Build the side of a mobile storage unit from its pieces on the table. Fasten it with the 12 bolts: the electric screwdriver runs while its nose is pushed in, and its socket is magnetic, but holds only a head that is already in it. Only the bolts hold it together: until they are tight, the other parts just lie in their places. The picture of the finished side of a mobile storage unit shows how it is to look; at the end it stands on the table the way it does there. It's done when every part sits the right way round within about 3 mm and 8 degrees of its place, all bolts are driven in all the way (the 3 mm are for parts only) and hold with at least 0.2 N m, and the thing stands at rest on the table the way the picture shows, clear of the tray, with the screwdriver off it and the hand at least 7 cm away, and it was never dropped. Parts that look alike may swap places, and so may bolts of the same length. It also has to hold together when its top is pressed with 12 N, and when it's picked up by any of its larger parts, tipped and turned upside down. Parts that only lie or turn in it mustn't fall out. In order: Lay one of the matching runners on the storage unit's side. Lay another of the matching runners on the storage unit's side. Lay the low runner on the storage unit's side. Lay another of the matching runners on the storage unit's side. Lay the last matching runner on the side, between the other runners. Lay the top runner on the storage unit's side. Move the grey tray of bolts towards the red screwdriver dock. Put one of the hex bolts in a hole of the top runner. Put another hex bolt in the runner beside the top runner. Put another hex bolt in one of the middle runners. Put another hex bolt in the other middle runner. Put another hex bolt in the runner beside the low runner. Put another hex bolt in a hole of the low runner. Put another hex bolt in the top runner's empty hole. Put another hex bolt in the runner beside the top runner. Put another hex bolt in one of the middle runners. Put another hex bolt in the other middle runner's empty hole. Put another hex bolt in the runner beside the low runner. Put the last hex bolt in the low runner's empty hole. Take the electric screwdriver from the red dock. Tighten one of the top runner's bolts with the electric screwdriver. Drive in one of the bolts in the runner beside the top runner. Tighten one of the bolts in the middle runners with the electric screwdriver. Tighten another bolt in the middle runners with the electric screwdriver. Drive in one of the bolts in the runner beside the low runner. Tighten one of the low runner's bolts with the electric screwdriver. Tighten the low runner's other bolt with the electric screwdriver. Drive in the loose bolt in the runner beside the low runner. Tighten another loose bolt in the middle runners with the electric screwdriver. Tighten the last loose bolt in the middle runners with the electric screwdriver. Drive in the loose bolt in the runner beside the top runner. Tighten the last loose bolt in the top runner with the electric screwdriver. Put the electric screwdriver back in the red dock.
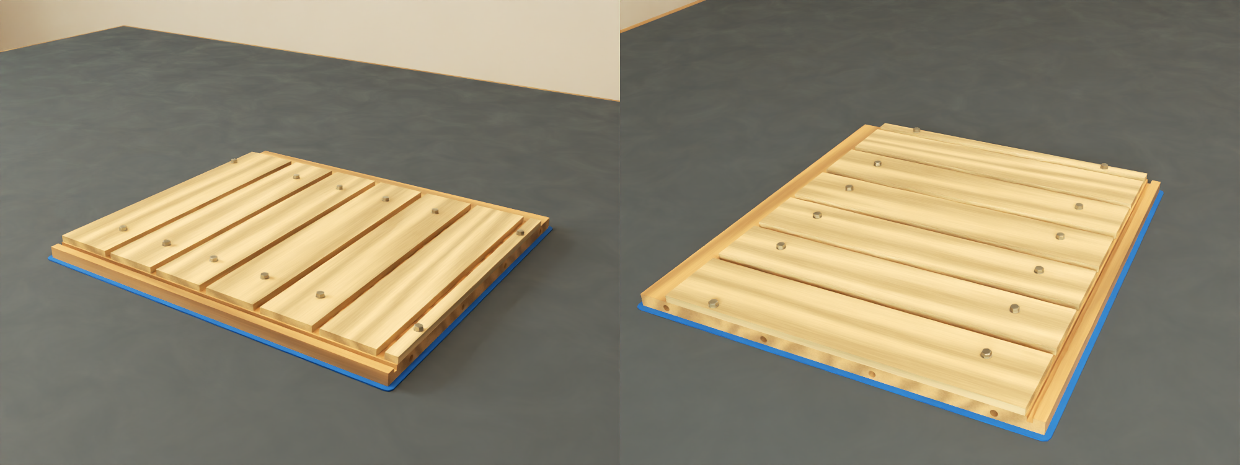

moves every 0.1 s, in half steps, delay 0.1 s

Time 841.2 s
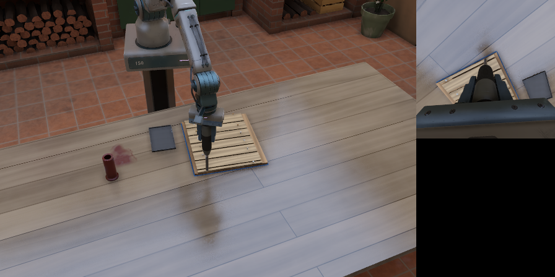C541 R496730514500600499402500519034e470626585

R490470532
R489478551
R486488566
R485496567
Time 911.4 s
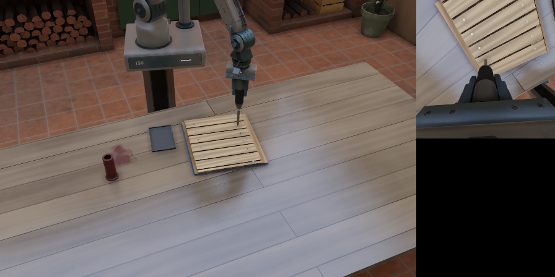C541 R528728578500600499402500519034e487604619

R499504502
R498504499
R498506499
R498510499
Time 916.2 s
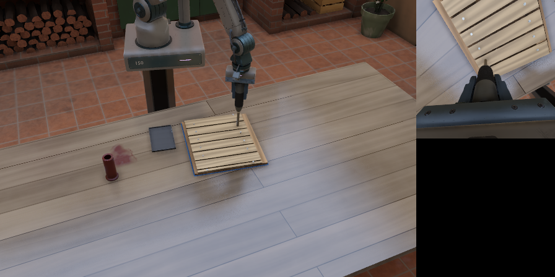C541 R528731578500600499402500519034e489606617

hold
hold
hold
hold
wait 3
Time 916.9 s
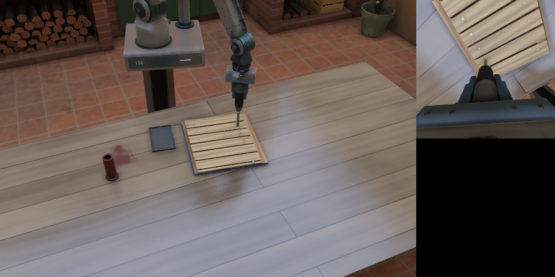C541 R528731578499600499402500519034e489606617

hold
hold
hold
hold
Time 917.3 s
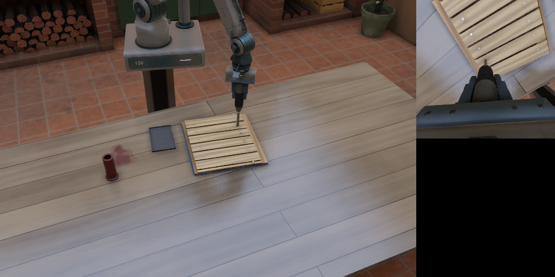C541 R528731578499600499402500519034e489606617

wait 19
R500514500
R500510500
R500502500
R499490502
R498480499
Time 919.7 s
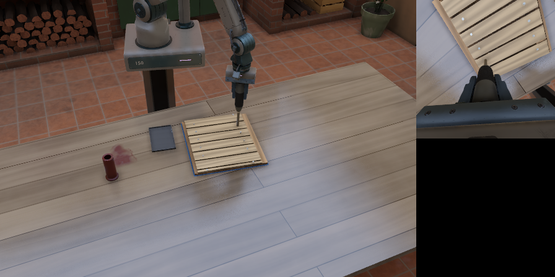C541 R528731578499600499402500519034e488605618

R501476491
R503472478
R506482460
R507492451
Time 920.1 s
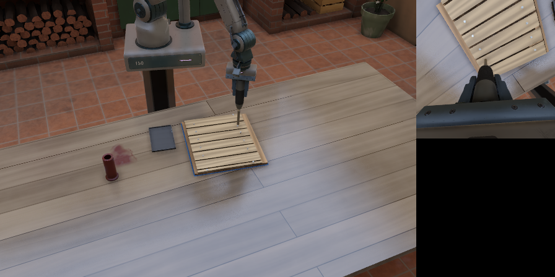C541 R529726574500600499402500519034e487605617

R506500456
R506504467
R503504485
R502506497
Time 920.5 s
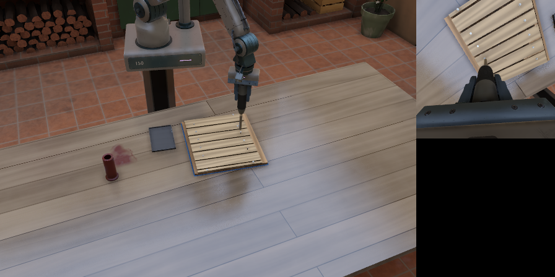C541 R530727566499600499402500519034e488608613

R502504501
R500504503
R499504502
R499506502
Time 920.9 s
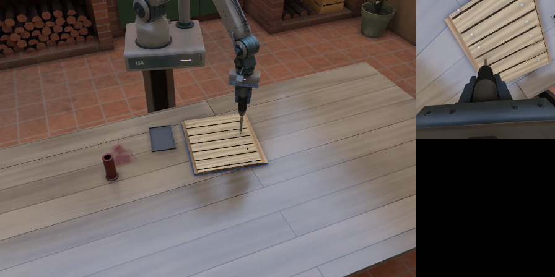C541 R531728566499600499402500519034e488609613

R500506500
R501508498
R500512500
R498512499
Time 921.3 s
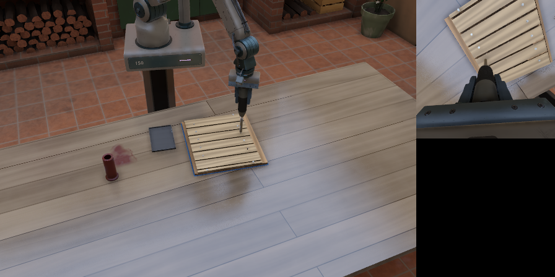C541 R531729566500600499402500519034e489609612

R497512500
R499510502
R499512502
R499514502
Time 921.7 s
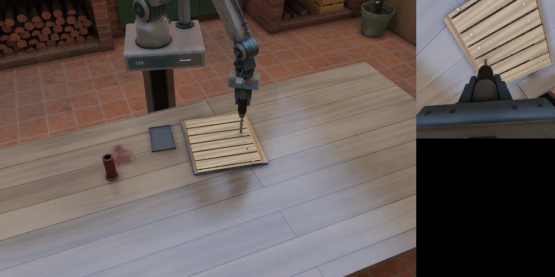C541 R531730566500600498402500519034e489610612

R499512502
hold
hold
hold
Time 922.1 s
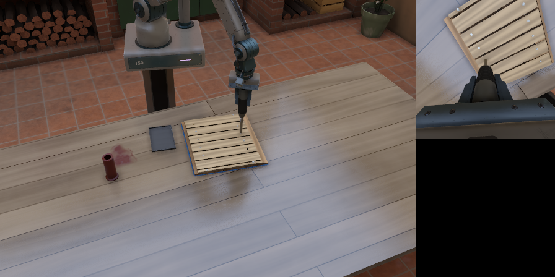C541 R531730566500600498402500519034e489610612

hold
hold
hold
hold
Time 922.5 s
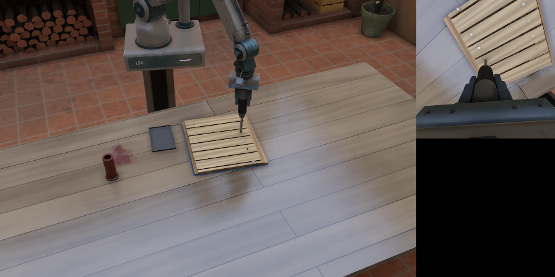C541 R531731566500600498402500519034e489610612

R500512500
hold
hold
R499514502
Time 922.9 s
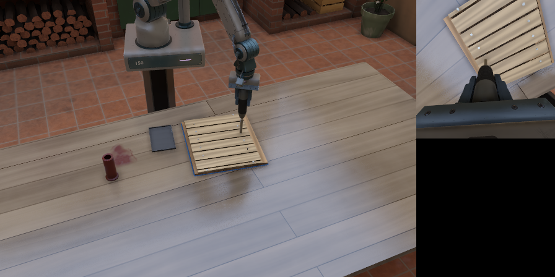C541 R531731566499600499402500519034e490610612

hold
hold
hold
R499516502
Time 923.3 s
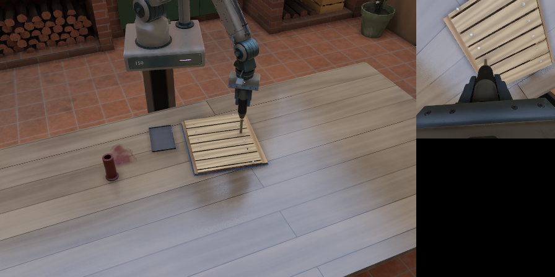C541 R531731566499600499402500519034e490610612

R500516500
hold
hold
R497516500
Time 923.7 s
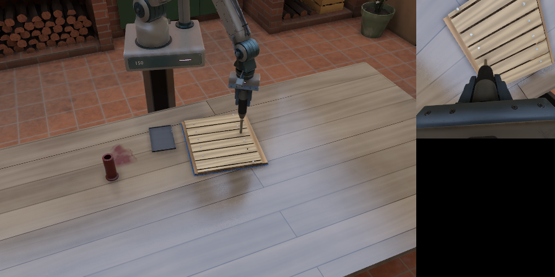C541 R531731566499600499402500519034e490611612

hold
hold
hold
hold
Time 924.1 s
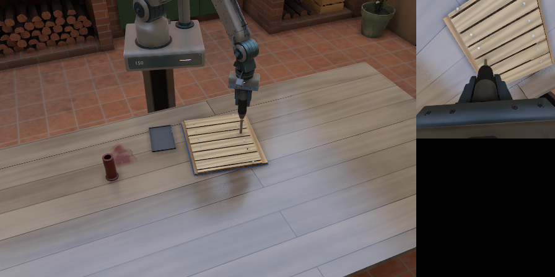C541 R531731566500600499402500519034e490611612

R500514500
hold
hold
hold
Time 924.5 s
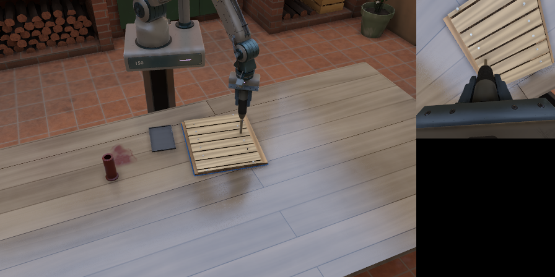C541 R531731566499600499402500519034e490611612

hold
hold
hold
hold
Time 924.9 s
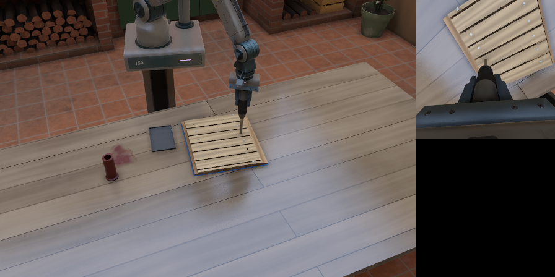C541 R531731566499600499402500519034e490611612

hold
hold
hold
hold
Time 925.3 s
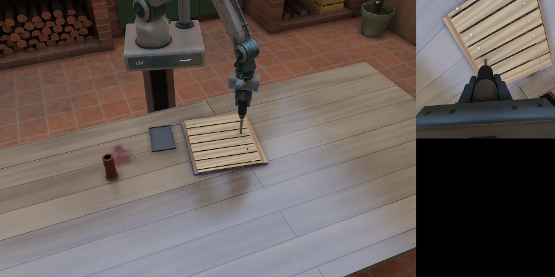C541 R531731566499600499402500519034e490611611

hold
hold
hold
hold
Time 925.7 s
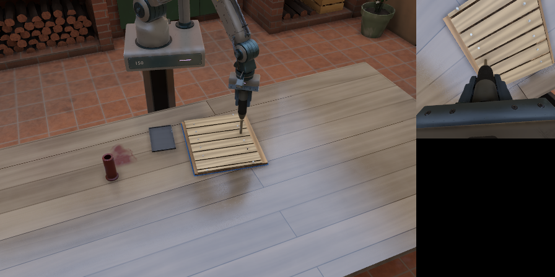C541 R531731566500600499402500518034e490611611

hold
hold
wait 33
R500504500
R500496500
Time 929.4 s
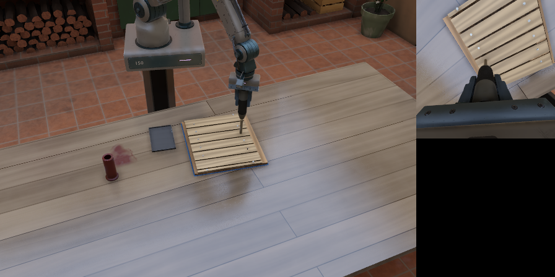C541 R531731566499600499402500519034e490611612

R500484500
R501476496
R502470487
R505476472
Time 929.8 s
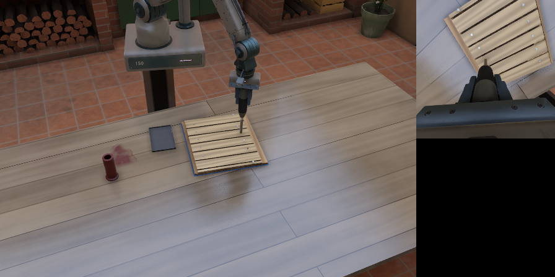C541 R531728565500600499402500519034e488609612

R509486455
R509496452
R507500461
R503504475
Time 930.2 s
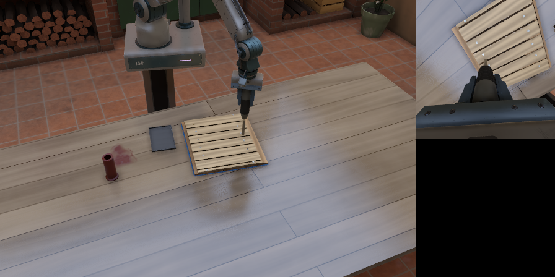C541 R533726556499600499402499519034e489613608

R501504488
R500504497
R499502502
R499504502
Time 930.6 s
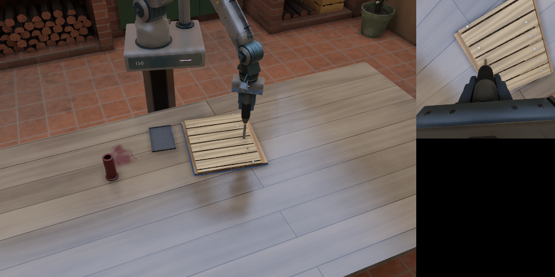C541 R533727554500600499402500519034e489614607

R500506503
R502508501
R500506500
R500506500
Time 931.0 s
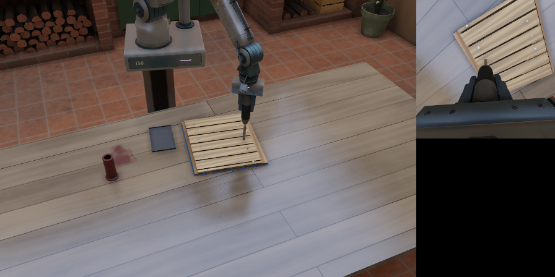C541 R533729554499600499402500519034e490615607

R499510502
R500512500
R500512500
R499514502
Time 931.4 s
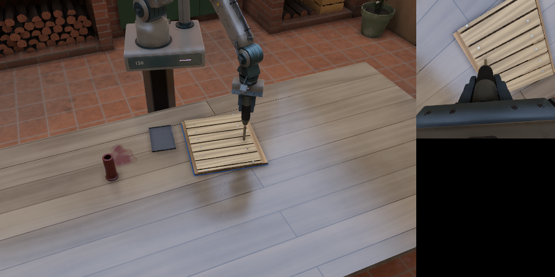C541 R533729554500600498402500519034e490616606

R499518504
R500512503
hold
hold
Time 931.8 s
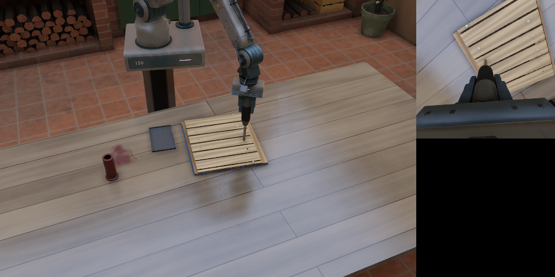C541 R533730554499600498402500519034e491616606

hold
hold
hold
hold
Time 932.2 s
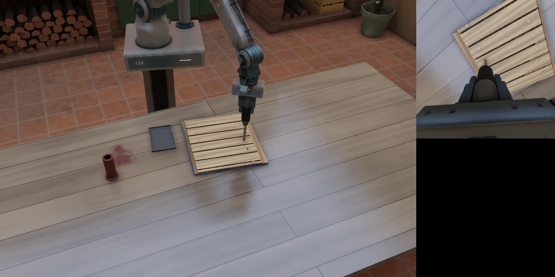C541 R533730554499600498402500519034e491616606

hold
R499512502
hold
R499514502
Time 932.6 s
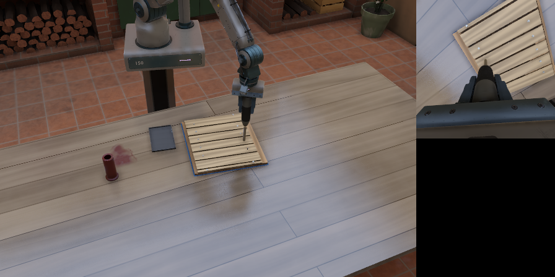C541 R533731554499600498402500519034e491616606

hold
R499514502
R499516502
hold
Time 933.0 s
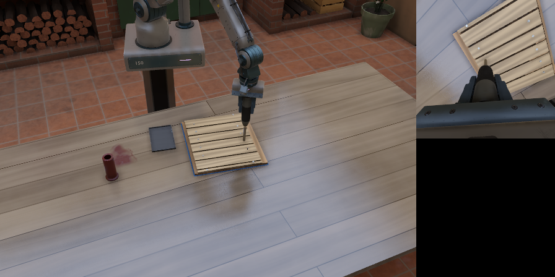C541 R533731554499600498402500519034e491617606

R497518500
hold
R499518502
R499518502
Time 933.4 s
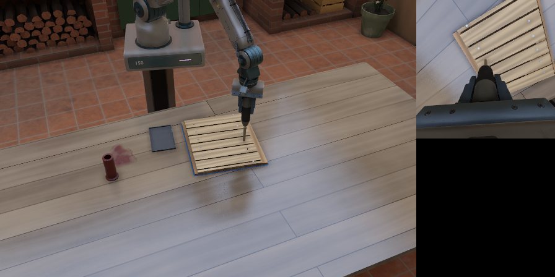C541 R533731554500600499402500519034e490617606

R499520502
hold
hold
hold
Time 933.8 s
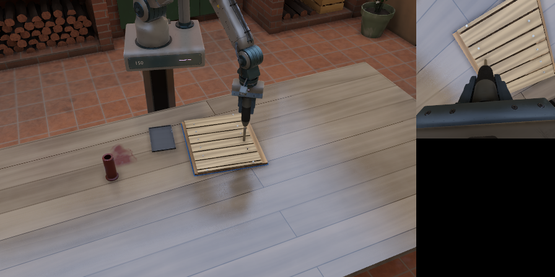C541 R533731554500600499402500519034e491617606

R500520500
R497520500
hold
hold
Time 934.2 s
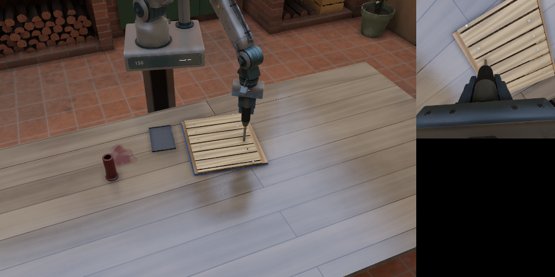C541 R533731554500600499402500519034e490617605

R499518502
hold
hold
hold
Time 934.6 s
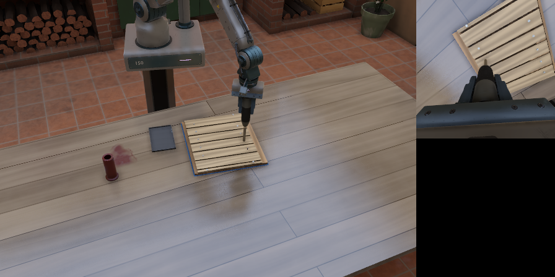C541 R533731554500600499402500519034e491617606

hold
hold
hold
hold
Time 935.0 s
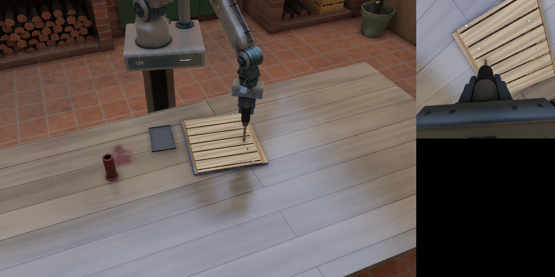C541 R533731554500600499402500519034e491617606

hold
hold
hold
hold
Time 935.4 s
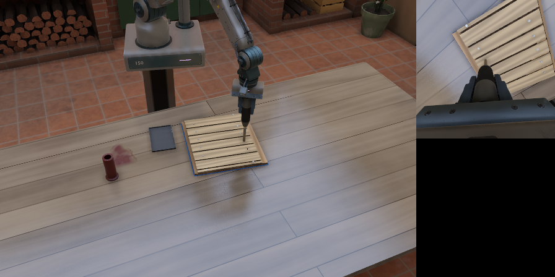C541 R533731554500600499402500519034e491617606

hold
hold
hold
hold
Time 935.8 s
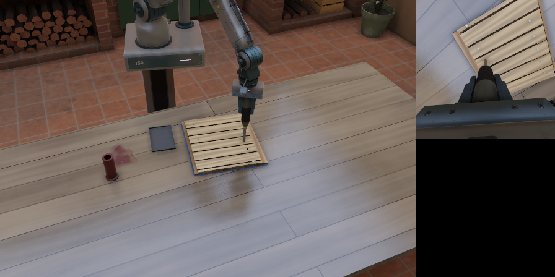C541 R533731554500600499402500519034e491617606

hold
hold
hold
hold
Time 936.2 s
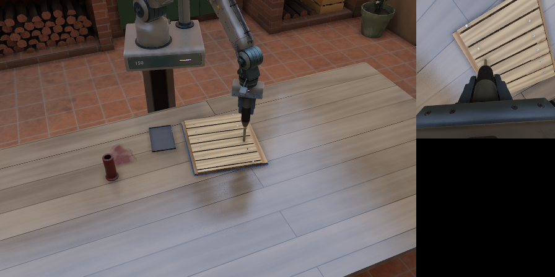C541 R533731554500600499402500519034e491617606

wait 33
R499514502
R499510502
R497500500
R497486500
R498478496
